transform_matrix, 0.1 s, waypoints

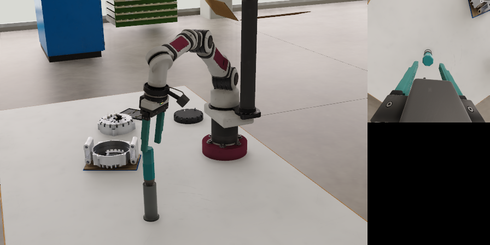R 387 344 1001, 10 -12 -99, -78 -63 0, 56. Camera 748 1583 1561, -32 -87 -36, -93 36 -2
matrix: 0.619 -0.779 0.099 0.387 -0.770 -0.626 -0.121 0.344 0.156 -0.002 -0.988 1.001; gripper: 0.056

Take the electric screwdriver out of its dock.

matrix: 0.606 -0.790 0.098 0.388 -0.780 -0.614 -0.123 0.343 0.157 -0.002 -0.988 1.001
